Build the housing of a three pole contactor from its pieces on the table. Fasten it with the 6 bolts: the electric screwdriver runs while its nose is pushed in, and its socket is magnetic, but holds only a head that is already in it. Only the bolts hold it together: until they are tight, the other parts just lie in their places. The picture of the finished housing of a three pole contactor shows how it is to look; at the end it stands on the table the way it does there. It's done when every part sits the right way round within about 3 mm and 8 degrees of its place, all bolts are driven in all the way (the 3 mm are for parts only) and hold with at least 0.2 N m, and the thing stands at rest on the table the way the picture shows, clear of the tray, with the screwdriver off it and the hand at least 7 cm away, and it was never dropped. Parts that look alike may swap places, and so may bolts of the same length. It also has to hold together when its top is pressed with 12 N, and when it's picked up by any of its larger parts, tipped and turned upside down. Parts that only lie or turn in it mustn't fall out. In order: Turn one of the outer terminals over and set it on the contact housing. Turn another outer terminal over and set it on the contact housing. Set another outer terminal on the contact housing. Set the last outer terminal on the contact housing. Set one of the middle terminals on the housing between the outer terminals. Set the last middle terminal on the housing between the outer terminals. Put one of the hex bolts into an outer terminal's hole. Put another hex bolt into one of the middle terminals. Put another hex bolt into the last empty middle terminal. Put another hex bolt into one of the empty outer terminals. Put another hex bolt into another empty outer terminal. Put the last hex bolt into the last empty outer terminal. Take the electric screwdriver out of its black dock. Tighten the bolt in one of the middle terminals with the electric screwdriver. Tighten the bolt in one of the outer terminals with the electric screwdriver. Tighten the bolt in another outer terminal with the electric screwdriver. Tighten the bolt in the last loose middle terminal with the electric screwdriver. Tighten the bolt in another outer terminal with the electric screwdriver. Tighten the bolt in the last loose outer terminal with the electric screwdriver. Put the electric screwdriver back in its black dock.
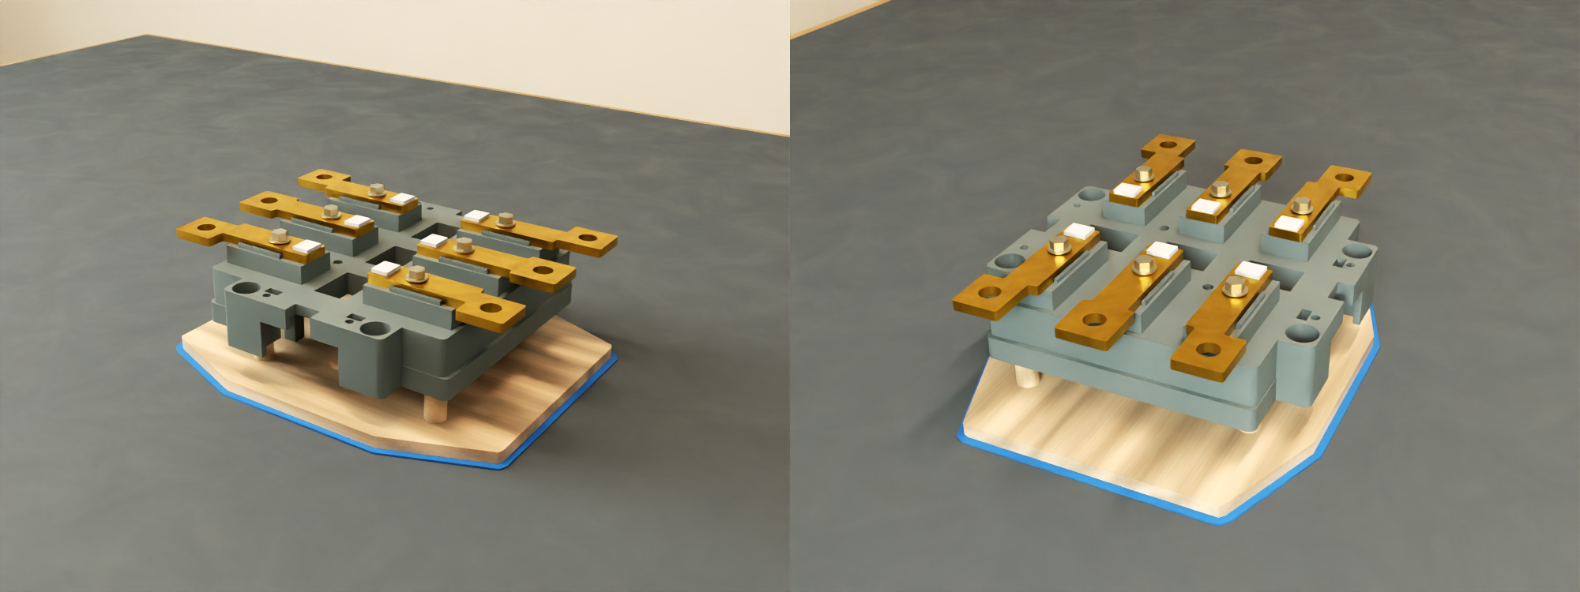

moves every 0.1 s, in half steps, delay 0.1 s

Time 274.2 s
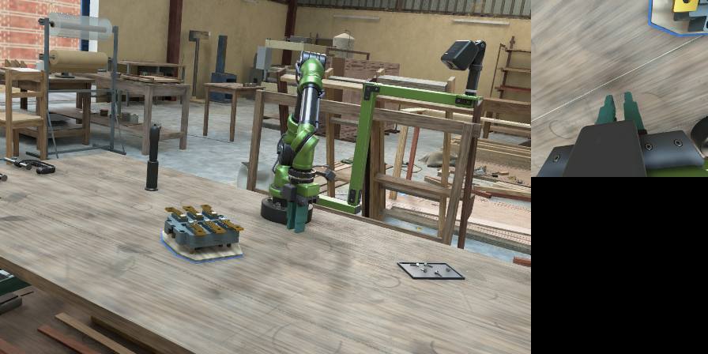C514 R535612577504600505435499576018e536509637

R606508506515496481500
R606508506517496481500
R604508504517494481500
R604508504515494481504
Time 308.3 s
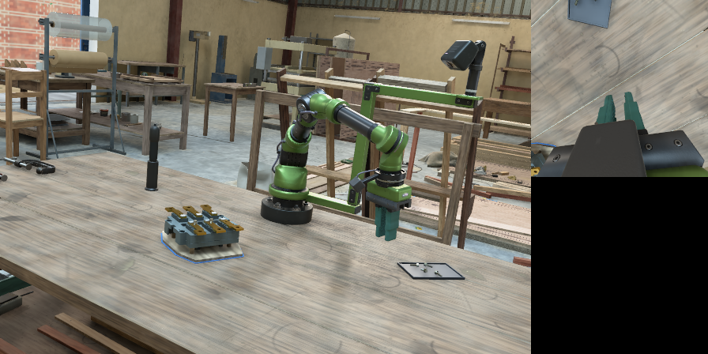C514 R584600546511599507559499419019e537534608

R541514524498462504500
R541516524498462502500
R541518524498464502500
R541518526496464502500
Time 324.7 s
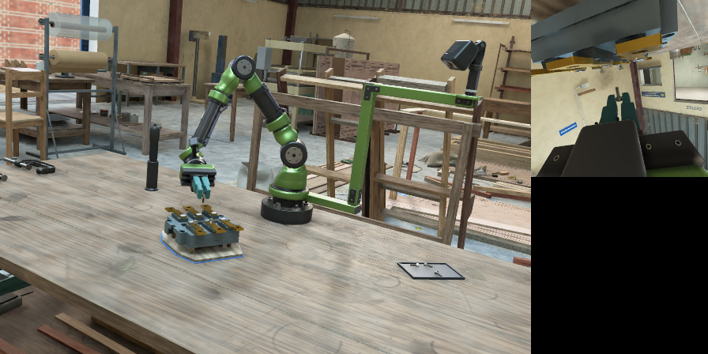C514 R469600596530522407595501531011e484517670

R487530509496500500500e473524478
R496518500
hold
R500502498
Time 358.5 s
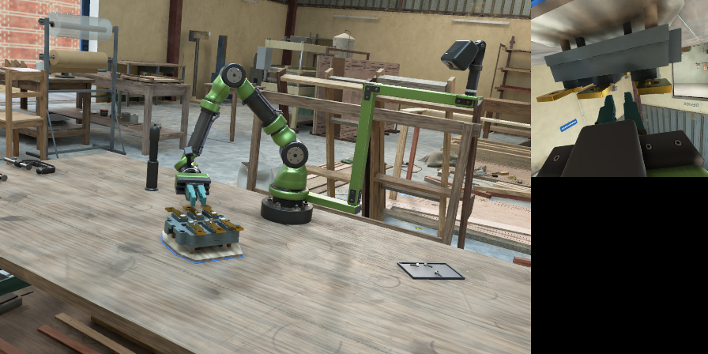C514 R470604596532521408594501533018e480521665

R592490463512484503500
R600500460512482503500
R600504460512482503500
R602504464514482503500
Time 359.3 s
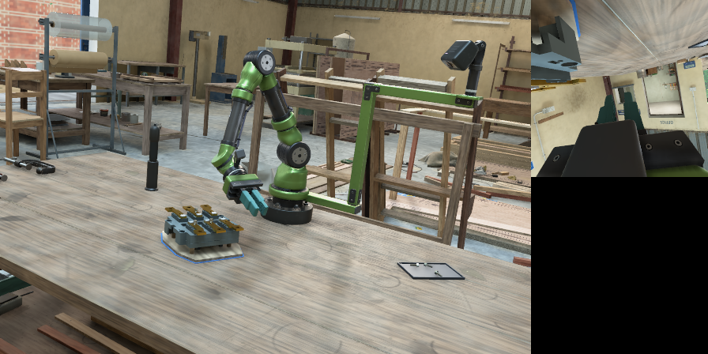C514 R512604583552539424583497556018e497511654

R608502496512480507500
R610502500512480507500
R608504502512482507500
R606504504512482507500
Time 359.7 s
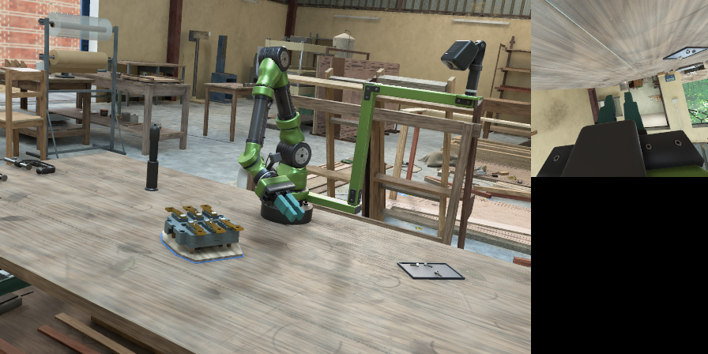C514 R537605582561548436574496567018e508508651

R604504504512480507500
R606506504512480507500
R608508504510480509500
R608514504510482509500
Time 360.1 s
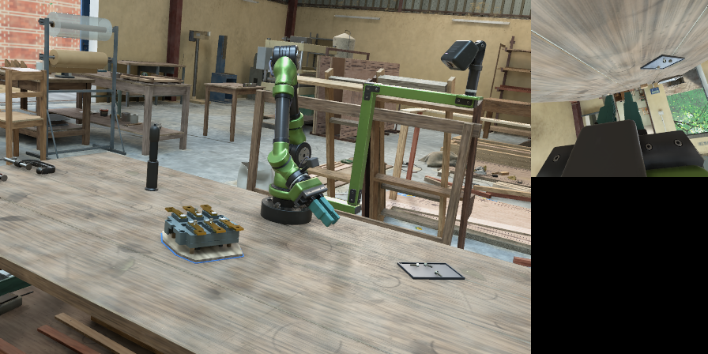C514 R560606583566556450564493577018e517506649

R608518504510482509500
R608520506510480509500
R606520506510480509500
R606520508509480511500
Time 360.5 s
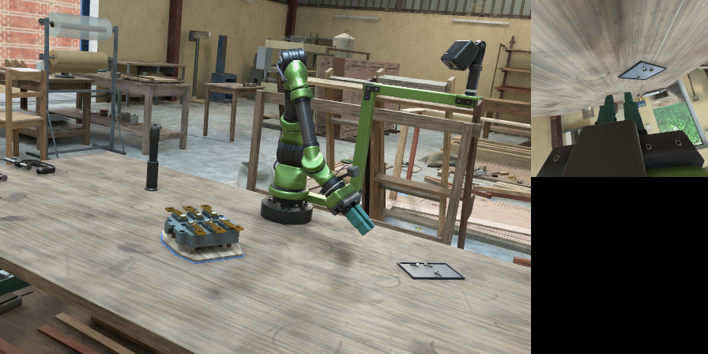C514 R587611584568565467551491586018e522509639

R608518508507480510500
R608518504507480510500
R604520502507482510500
R596522504508482508500
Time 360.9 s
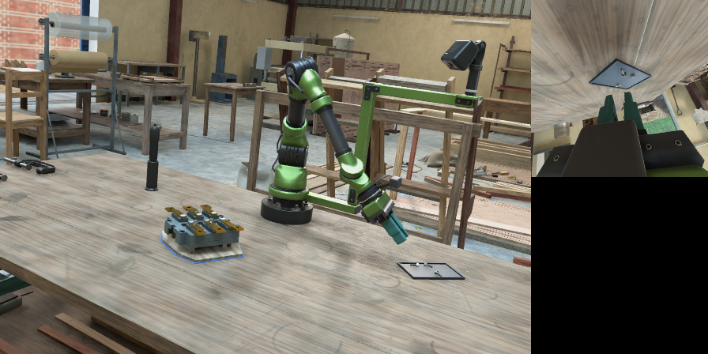C514 R611615585566572481538489592018e531515627

R586528505506484508500
R560532501504488506500
R528530500
R506522498500500502500
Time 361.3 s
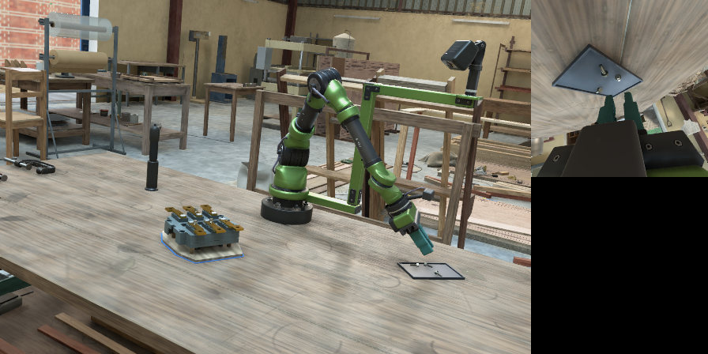C514 R624621586564576489530487595018e544519623

hold
R498502498500500500500
hold
hold
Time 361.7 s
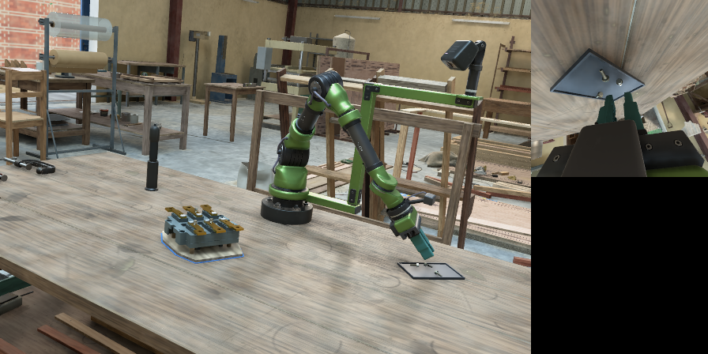C514 R624623586564576489531488594018e545521621

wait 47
R502500502
R506508504
R512516509500502500500
R510522507
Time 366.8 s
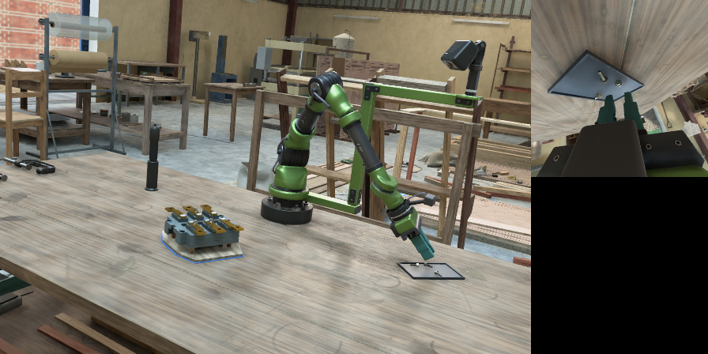C514 R626625587564576489531488594018e544523619

R506524504
R502520500
R502514500
hold
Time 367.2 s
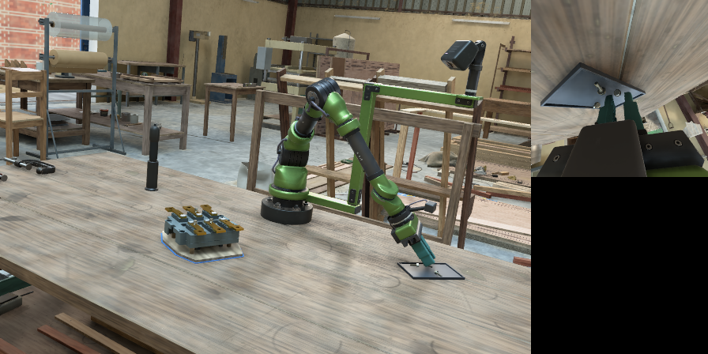C514 R627629587564576489531488594018e543526615

hold
R500500500
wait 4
R500500500500500500482
hold
hold
hold
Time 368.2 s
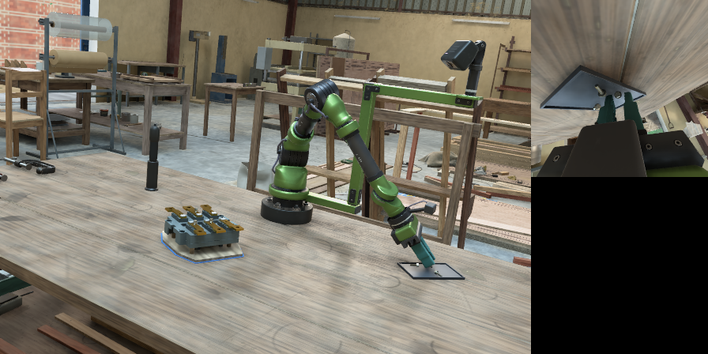C514 R627629587564576489531488594011e542527614

hold
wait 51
R500494500
R500484500
R490472499500504502500
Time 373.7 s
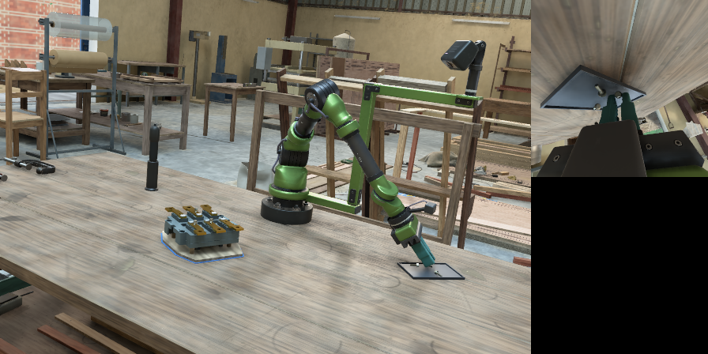C514 R627629587564576489531488594011e543527615

R470460498502510506500
R448462501503518510500
R428478500505526514500
R416492499507530516500
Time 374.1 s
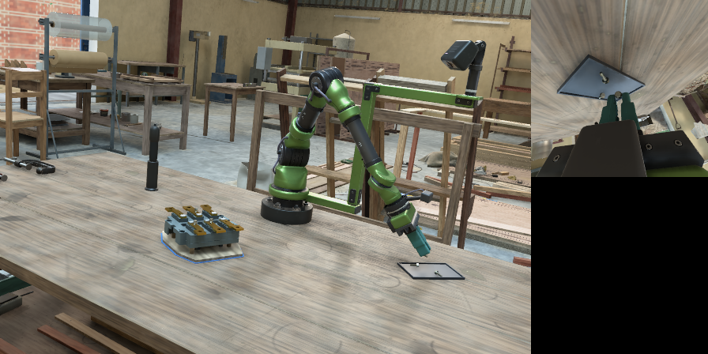C514 R620621587560579485539488591011e545517626

R412494501509530519500
R412494501511530519500e503472554
R412496501511530517500
R412498501511532517500e492484536
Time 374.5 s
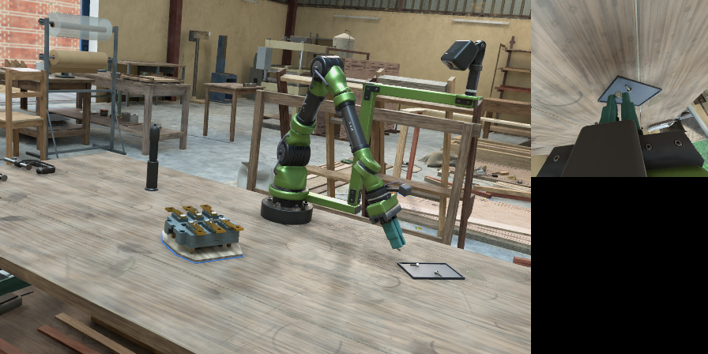C514 R601619587545587478560489579011e546509639

R412494501513532515500
R412494499513530515500e485488523
R414494499515530513500
R412494499515532513500
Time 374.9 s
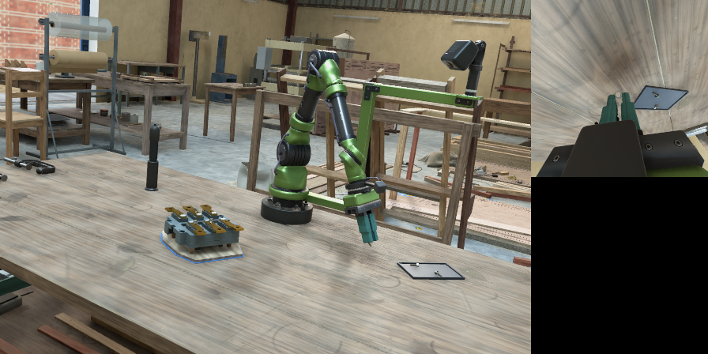C514 R582618587529593478578490562011e543506646

R414492501515530513500e483494513
R414492503515530511500
R412494503518532509500
R414494503518532509500
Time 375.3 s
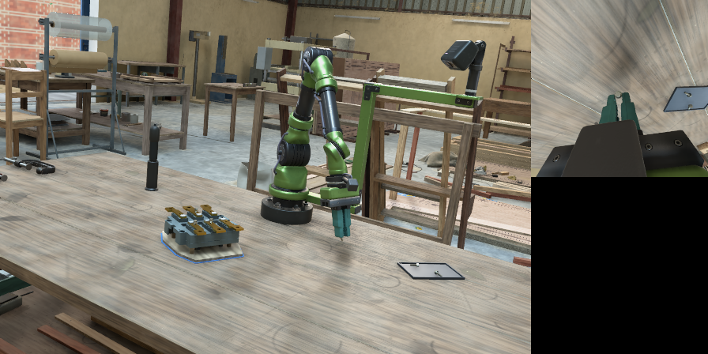C514 R560616588515598485592492538011e539505650

R414492505518530507500
R415492507518530505500
R418494505518530505500
R418494503520530505500
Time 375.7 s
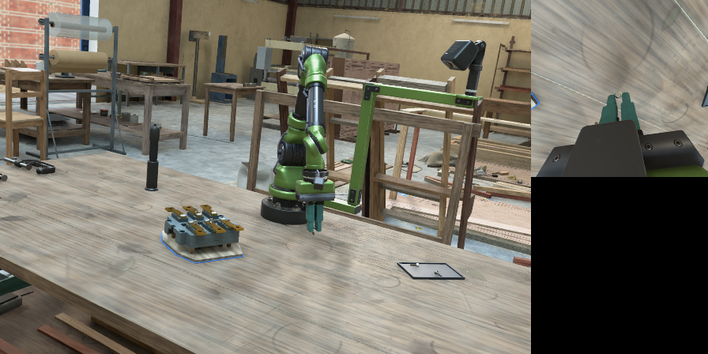C514 R541614589508600495599492514011e536505648

R420492505520530503500
R419492507518530501500
R420490505518530501500
R422492505518530499500
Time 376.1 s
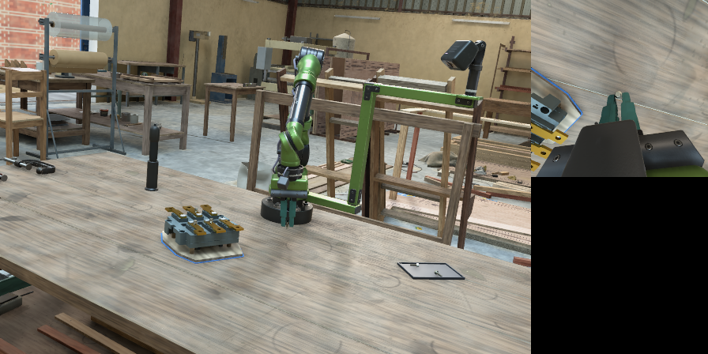C514 R525613590507600507600494493011e534506645

R424494506518532499500
R424492506518532497500e486520457
R426492504518530495500
R428492502518530495500
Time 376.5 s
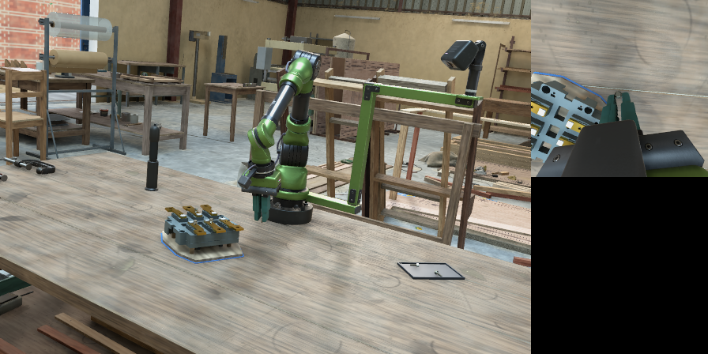C514 R508611591511598519595495468011e531509636

R426490502516530495500
R424488502516530493500
R424486502517530491500
R426488502515530491500
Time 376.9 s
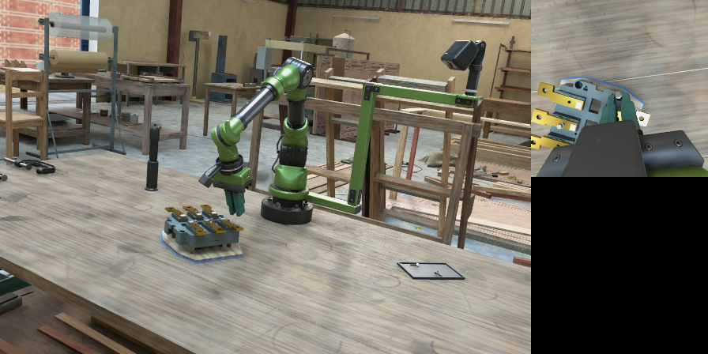C514 R492609592522594528585496447011e523516627

R428490502515532491500
R428490502515532489500
R428490502515530489500
R428490502513530487500
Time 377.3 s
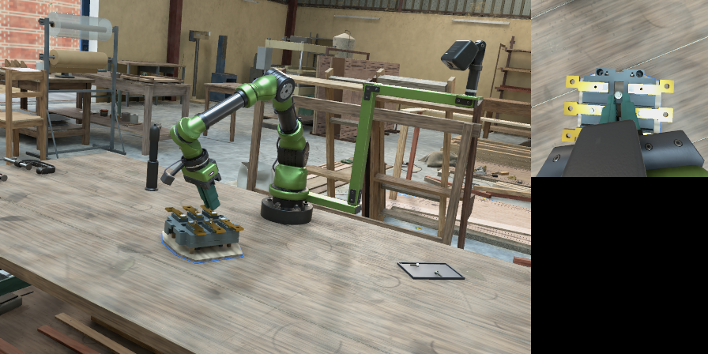C514 R475606592536588531569498428011e510525620

R428490502511530487500e407556507
R430498502511530487500
R438512500509526488500
R456524501507518490500
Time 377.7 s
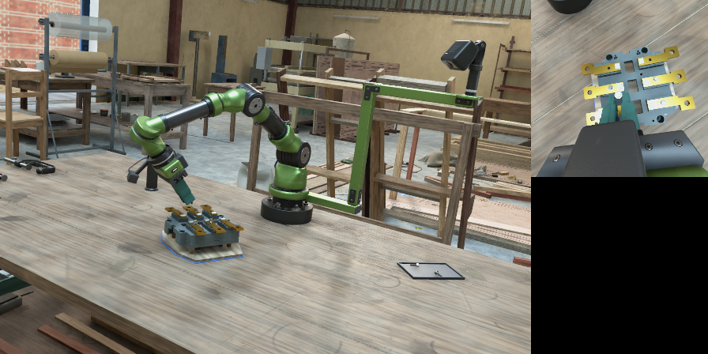C514 R457604592553580529548499412011e486542620

R480528501502510496500
R494524500
hold
hold
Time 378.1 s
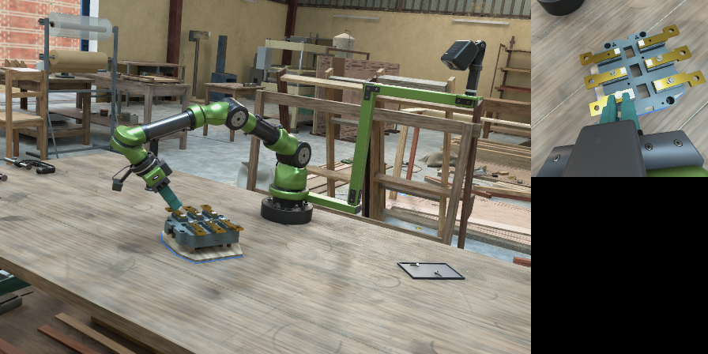C514 R453609592557578526542499409011e482547621

hold
hold
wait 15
R502504498
R502508498
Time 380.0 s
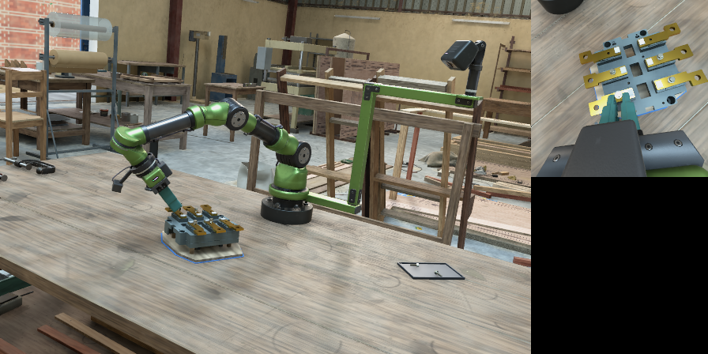C514 R453610592557578526543499410011e482547621

R502510498
R502508500
R500506500
hold
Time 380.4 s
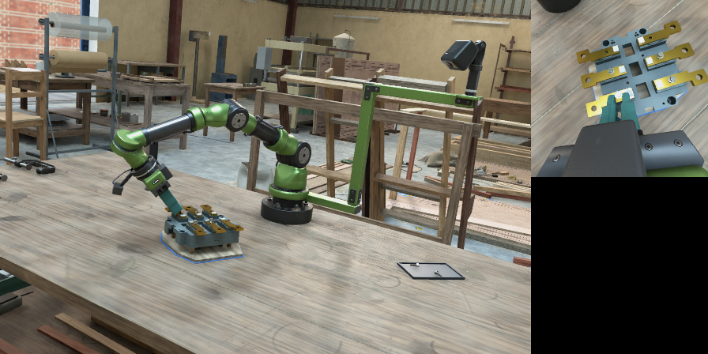C514 R454611592557578526543499410011e483548620

R500502502
R500504502
hold
R498502500
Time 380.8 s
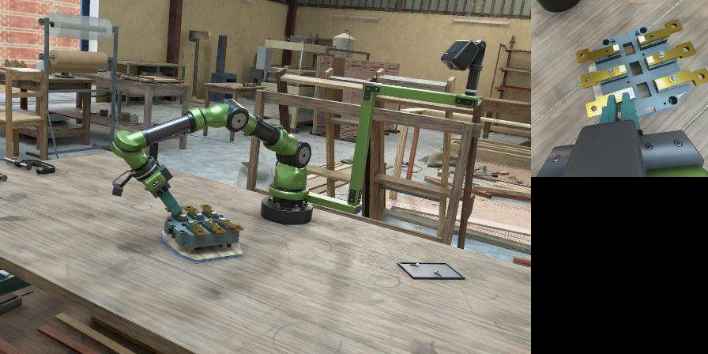C514 R454612592557578526542499409011e483548620

R498504500
R500504500
hold
R500502500
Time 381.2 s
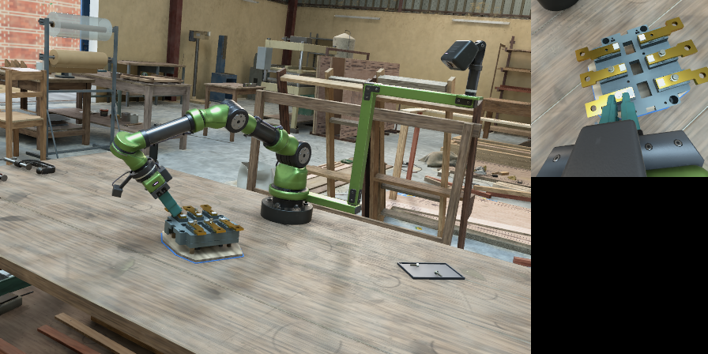C514 R453613592557578526543499409011e482548620

hold
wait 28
R502500500
hold
hold
